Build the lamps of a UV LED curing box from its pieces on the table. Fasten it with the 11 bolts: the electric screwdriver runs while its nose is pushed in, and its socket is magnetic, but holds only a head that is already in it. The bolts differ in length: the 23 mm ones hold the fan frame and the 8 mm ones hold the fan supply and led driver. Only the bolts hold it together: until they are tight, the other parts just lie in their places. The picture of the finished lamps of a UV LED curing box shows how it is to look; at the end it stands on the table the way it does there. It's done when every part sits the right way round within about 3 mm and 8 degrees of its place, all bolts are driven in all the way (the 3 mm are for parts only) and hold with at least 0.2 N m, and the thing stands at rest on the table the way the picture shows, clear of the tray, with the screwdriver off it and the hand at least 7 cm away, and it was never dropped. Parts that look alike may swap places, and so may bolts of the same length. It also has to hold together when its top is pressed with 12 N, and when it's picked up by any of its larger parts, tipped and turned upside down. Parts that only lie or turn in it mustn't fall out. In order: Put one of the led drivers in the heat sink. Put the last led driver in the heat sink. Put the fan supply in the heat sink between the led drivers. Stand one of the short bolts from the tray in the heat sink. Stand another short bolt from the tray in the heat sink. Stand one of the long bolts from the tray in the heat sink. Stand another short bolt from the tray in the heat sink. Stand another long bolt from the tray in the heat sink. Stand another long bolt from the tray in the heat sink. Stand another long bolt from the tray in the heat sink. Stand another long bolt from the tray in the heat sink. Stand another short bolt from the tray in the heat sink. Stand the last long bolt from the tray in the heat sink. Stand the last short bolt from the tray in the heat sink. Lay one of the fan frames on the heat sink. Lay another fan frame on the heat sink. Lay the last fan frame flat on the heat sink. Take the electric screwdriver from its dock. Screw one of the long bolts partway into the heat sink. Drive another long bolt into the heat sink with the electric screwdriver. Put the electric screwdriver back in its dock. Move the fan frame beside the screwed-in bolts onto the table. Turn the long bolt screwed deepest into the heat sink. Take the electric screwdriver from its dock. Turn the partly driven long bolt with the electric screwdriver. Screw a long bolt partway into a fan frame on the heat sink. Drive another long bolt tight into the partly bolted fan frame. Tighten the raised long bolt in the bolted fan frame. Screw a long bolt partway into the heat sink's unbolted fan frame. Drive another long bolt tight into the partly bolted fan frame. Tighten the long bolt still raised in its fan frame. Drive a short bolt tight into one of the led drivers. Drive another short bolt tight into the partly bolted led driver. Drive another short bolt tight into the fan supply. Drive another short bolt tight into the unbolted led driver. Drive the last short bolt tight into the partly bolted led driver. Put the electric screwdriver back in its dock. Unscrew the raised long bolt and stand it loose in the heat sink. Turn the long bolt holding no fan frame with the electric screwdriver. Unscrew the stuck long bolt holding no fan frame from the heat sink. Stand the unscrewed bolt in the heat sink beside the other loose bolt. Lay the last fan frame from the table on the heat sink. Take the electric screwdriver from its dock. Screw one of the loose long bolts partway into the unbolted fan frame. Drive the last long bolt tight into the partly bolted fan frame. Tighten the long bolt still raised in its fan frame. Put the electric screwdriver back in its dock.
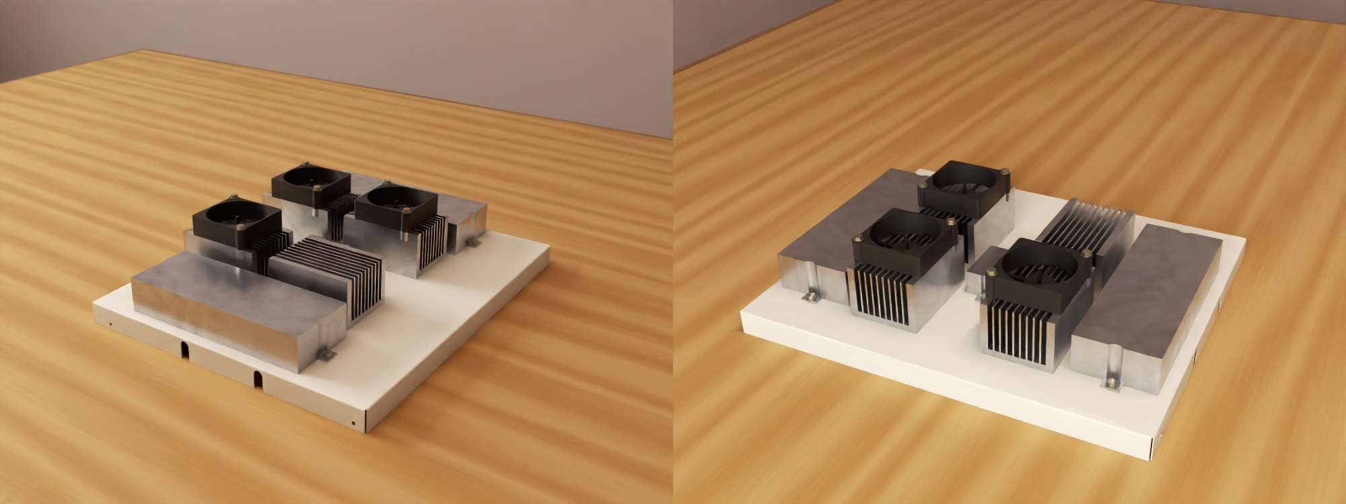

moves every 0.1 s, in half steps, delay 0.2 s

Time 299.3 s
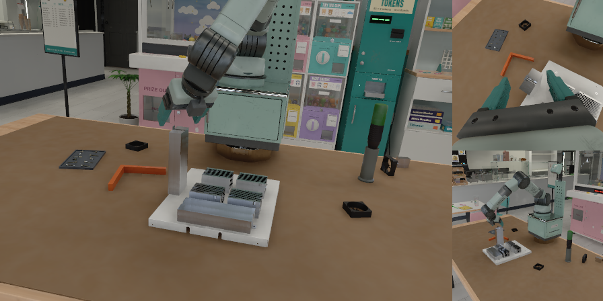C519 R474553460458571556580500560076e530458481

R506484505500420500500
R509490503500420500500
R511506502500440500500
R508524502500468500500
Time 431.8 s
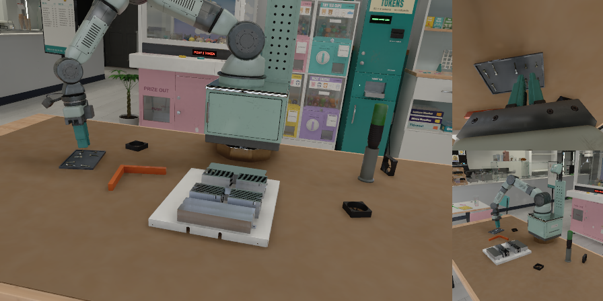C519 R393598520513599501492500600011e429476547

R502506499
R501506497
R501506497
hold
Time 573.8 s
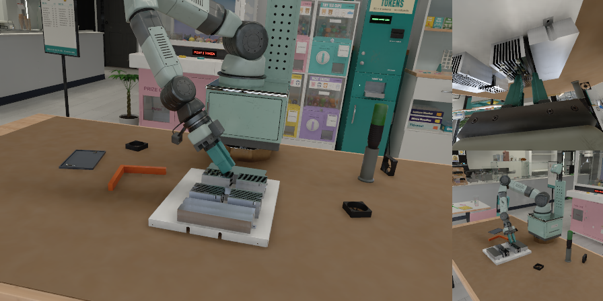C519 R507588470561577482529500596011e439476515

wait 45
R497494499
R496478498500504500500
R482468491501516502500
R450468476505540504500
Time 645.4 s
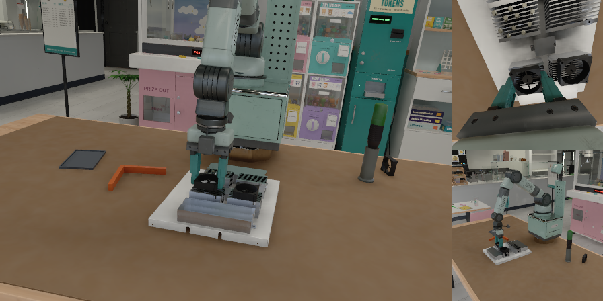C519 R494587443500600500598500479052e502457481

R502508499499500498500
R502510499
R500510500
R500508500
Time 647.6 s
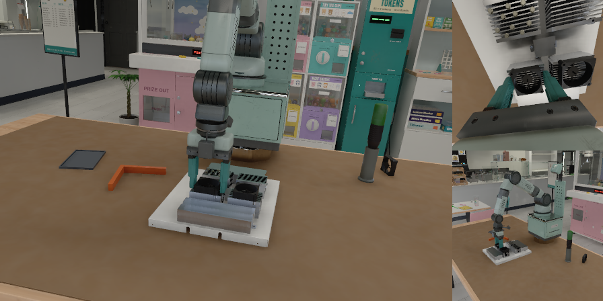C519 R494590443500600500598500479061e501458480

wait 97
R500496500
R500480500
R504460502
R523444506500504500500
R548434511500510500500
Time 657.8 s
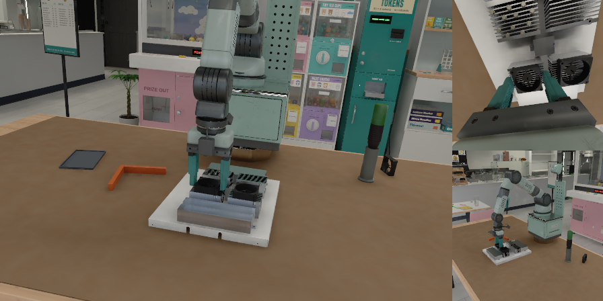C519 R495586443500600500598500479061e502455482

R573432518500514500500
R586438523500518500500
R595442529501520502500
R597444533501520502500
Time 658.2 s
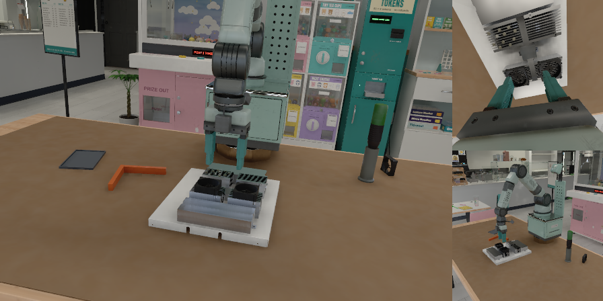C519 R508572446500600499595499470061e513445490

R594448535500520500500
R594450538502522499500
R592452539502522499500
R590450540502522499500
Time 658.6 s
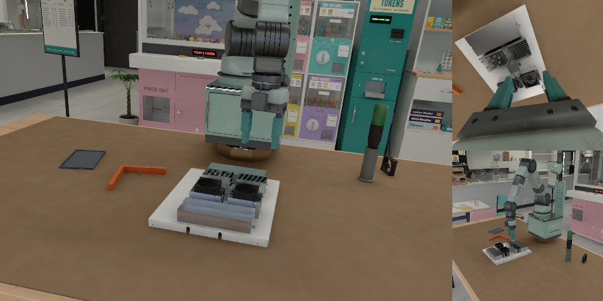C519 R527561454500600499590500456061e526436501

R591452542500524500500
R591454542500524500500
R594454545500524500500
R591454544500524500500
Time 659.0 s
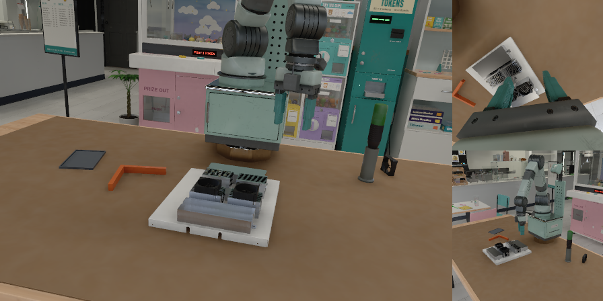C519 R547551462500600500581500441061e535430514

R595458547502524499500
R595464551502526499500
R596468556500526500500
R594470559500526500500
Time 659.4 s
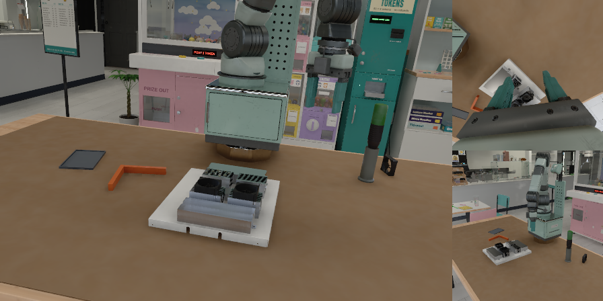C519 R566542472500600500570500428061e540427525

R593474562502526499500
R591480562502526499500
R593484565500524500500
R593490565500524500500e521504513
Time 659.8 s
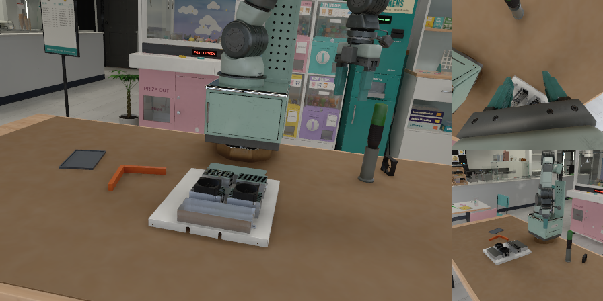C519 R585537485500600500555500416061e545426533

R595496571500524500500e520508501
R593502569499524498500e523512491
R592510575499524498500e533516492
R589520577502524499500e540522487
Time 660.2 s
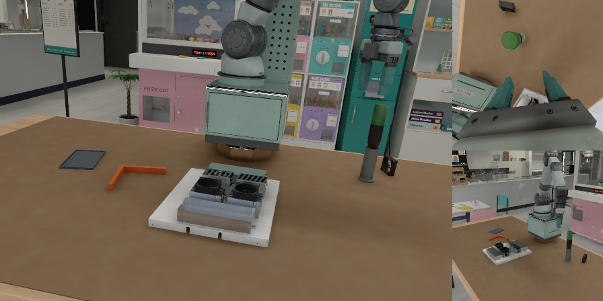C519 R604536499499600500540500409061e550428534

R583532579502522499500e547528487
R574542573502520499500e552532491
R566558571500518500500
R560572566499516498500
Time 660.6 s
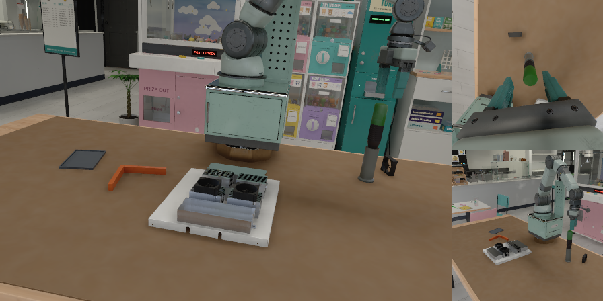C519 R621542514499600500525500403061e559433532

R547584555501514497500e573544532
R536592546502510499500e574550544
R526592531500506500500e569552547
R517588518499504498500e561552540
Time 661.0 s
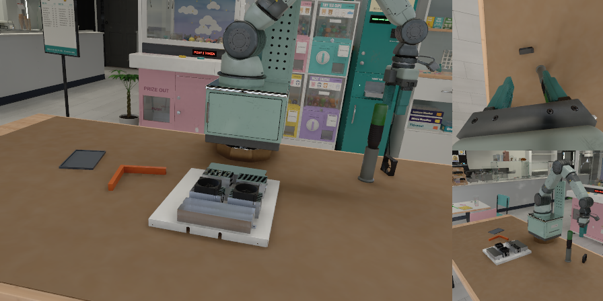C519 R631558526499600501516501401061e575443538

R509572506
R502556503
R501532502
R500510500500502500500
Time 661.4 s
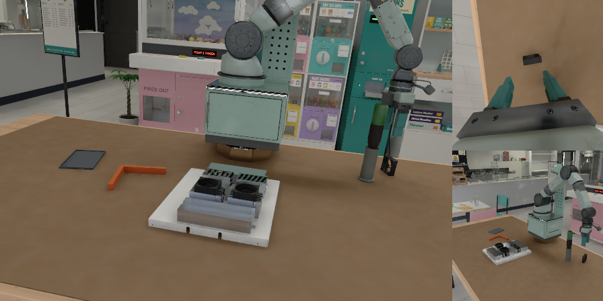C519 R634574529500600500514500401061e584452543

R500500500
R500500500500500500500
R500500500
hold
hold
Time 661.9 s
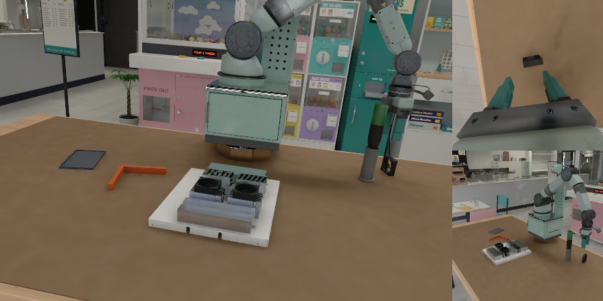C519 R634575529500600500513500401061e585453543

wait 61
R500498500
R500486500
R502476499500500500507
R508500494
R514536488
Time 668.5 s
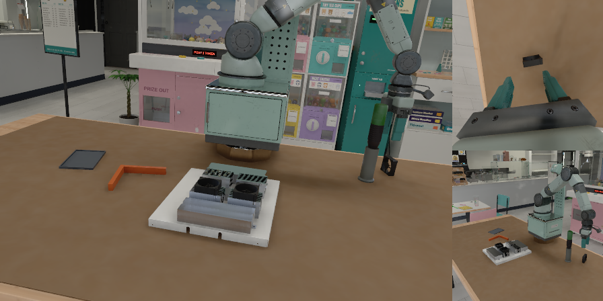C519 R634574529500600500513500401061e584451543

R514560485
R513562487
R509552492
R504540495
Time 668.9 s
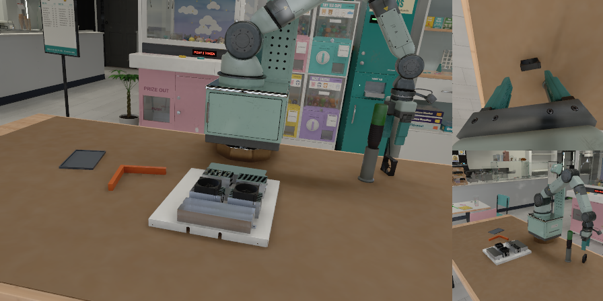C519 R637581527500600500513500401068e589459541

R502522499
hold
hold
hold
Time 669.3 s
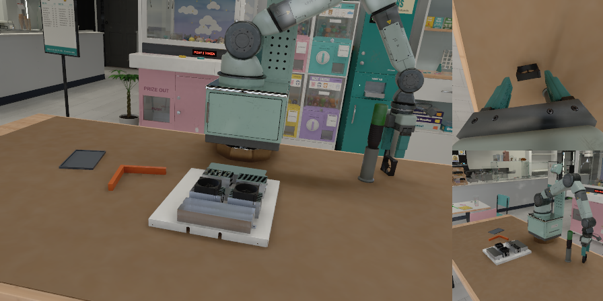C519 R637588526500600500513500401068e592463540

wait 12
R500504500
R500516500
R499528498
R500536500
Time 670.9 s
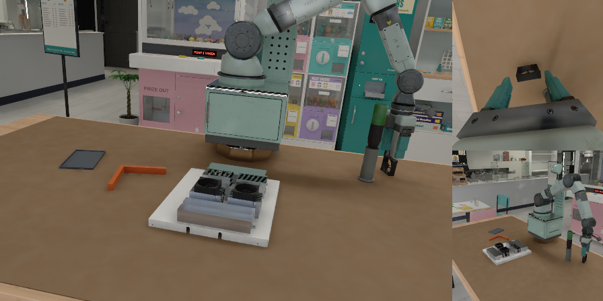C519 R637589526500600500513500401068e592464540

R500538500
R500536500
R500528500
R500516500
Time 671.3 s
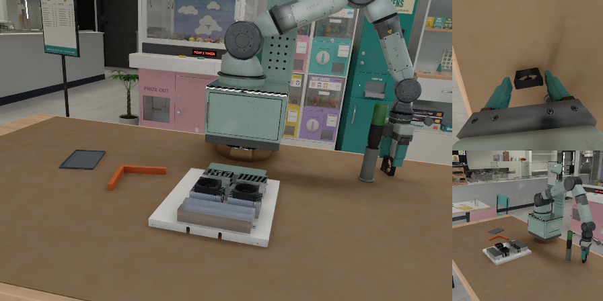C519 R637597526500600500513500401068e595470539

hold
hold
R500500500500500500460
R500500500500500500460
R500500500500500500460
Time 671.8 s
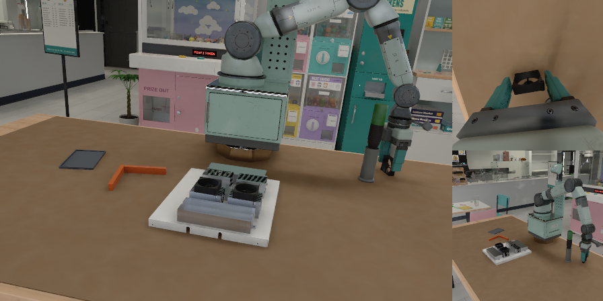C519 R637599526500600500513500401068e596471539

R500498500500500500460
R500500500500500500490
R500500500500500500490
R500500500500500500490
hold
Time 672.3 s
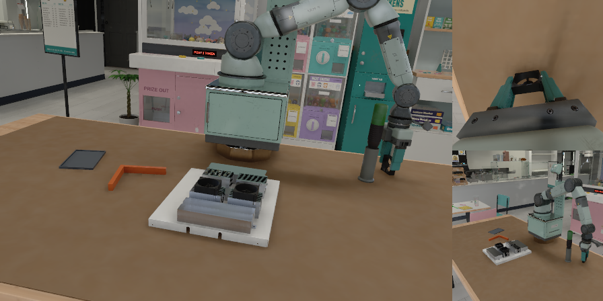C519 R637599526500600500513500401054e596471539

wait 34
R502488496
R502472489
R506466469
R508472448
R510480430
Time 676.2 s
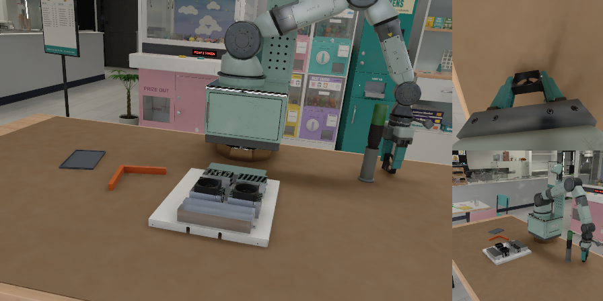C519 R638595524500600500514500401054e594468538

R506488423
R500494425
R497494422
R493494422
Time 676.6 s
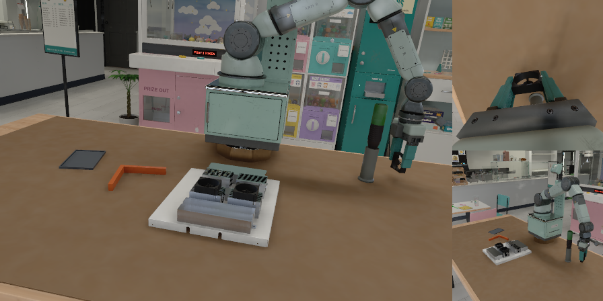C519 R639592510500600500513500401054e592469529

R489492423
R484492424e481504450
R481492426
R476492429
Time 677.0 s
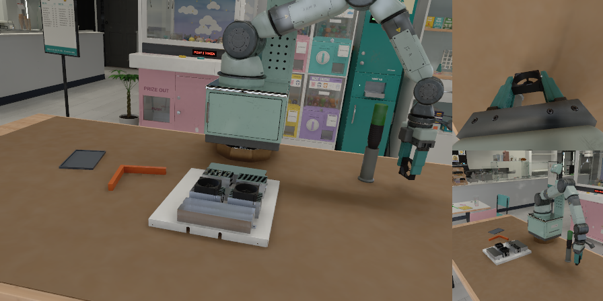C519 R637590494500600500514500401054e589471519

R471492430
R465496432
R461498432
R458498434
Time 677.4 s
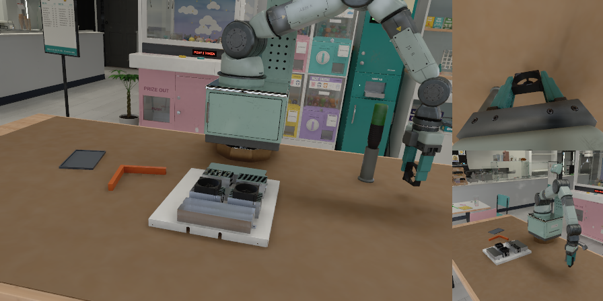C519 R632588479500600500513500401054e585472511

R453498438
R448500441
R444500443
R443500449
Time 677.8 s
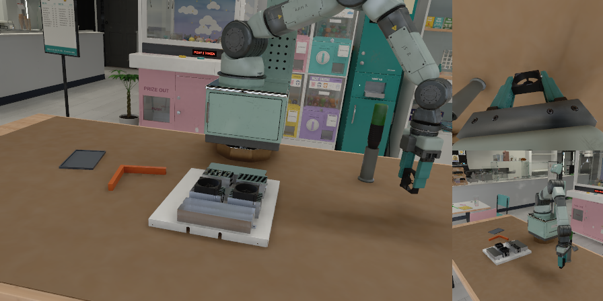C519 R623588466500600500514500401054e579471503

R438502452
R434502453
R435500457
R432500461
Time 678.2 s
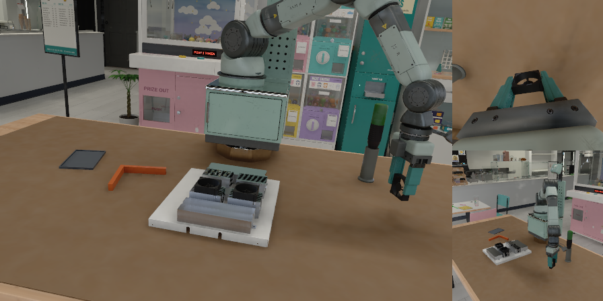C519 R611589455500600500513500401054e572470496

R430502468
R429504474e456488472
R428504476
R425506483
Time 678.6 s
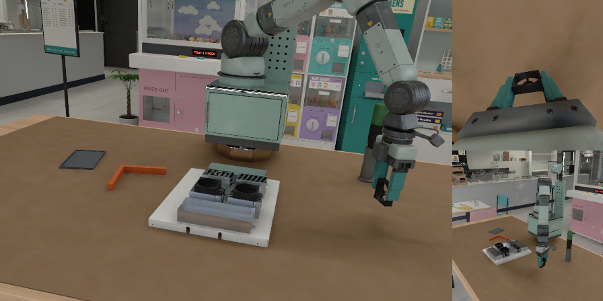C519 R597589448500600500513500401054e564468490

R426506488
R419506492
R421506498
R422508503
